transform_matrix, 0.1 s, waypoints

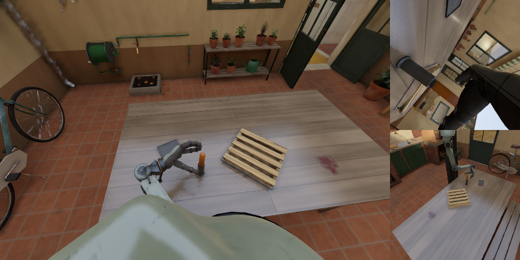R 322 331 181, 67 -74 -5, 74 67 -4, 115, tips 19 -13 147, 28 125 149, 5 126 150, -16 126 145. Base. Head 50 50. Camera 80 59 845, 41 49 -77, 76 -64 0
matrix: -0.061 0.742 0.668 0.322 0.009 0.670 -0.743 0.331 -0.998 -0.039 -0.048 0.181; gripper: 0.115; thumb: 0.019 -0.013 0.147; index: 0.028 0.125 0.149; middle: 0.005 0.126 0.150; ring: -0.016 0.126 0.145
base: 0.000 0.000 0.000
head: 0.871 0.872

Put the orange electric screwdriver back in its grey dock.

done
